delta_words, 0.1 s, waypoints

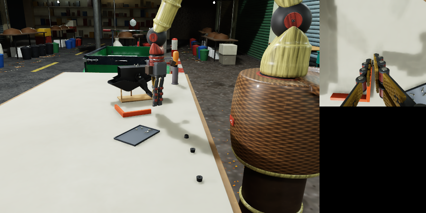R -11 345 1114, 0 100 0, 52 0 -85, 6. Base. Camera 400, 0 31 95, 100 -1 0

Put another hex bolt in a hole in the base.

R left 29 up 9 near 9 cw 1 close 6 B500500500
